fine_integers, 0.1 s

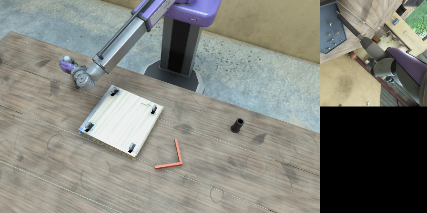R 594 -410 161, -92 -39 -5, 39 -91 -17, 0, tips 35 64 102, 19 32 74, 6 29 74, -8 26 69, -20 27 71. Base. Camera 1275 283 1107, -51 -14 -85, -35 94 5
59355,-40963,16098,20765,6070,-20533,0,3532,6419,10202,1867,3213,7440,558,2905,7366,-808,2584,6896,-1962,2721,7068,0,0,0

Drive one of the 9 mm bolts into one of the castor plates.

59319,-40920,16352,20737,6063,-20567,22,3430,6564,10116,1908,3177,7299,542,2902,7429,-928,2875,5229,-1763,2635,4787,1,1,0
